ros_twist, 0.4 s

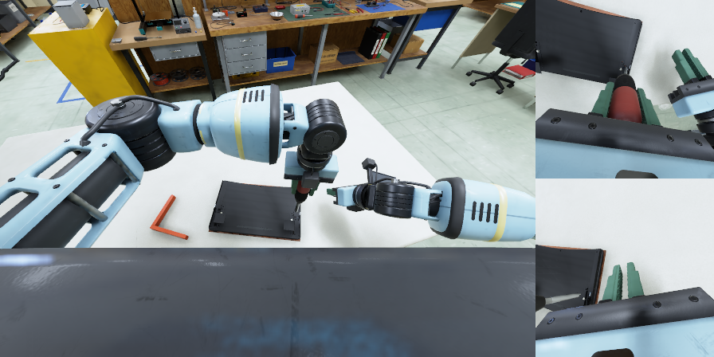R 445 -216 851, 55 29 -78, 24 -95 -18, 10. L 394 -95 950, -2 0 -100, -11 -99 0, 36. Base. Head 0 56. Camera 151 0 1365, 56 0 -83, 0 -100 0

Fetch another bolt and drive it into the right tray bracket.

right_twist: {linear: {x: 0.038, y: -0.223, z: -0.028}, angular: {x: -0.19, y: 0.71, z: -0.50}}
right_gripper: {position: 0.010}
left_twist: {linear: {x: 0.000, y: 0.000, z: -0.047}, angular: {x: 0.00, y: 0.00, z: 0.01}}
left_gripper: {position: 0.000}
cmd_vel: {linear: {x: 0.000, y: 0.000}, angular: {z: 0.000}}
head: {pan: 0.00, tilt: 0.00}
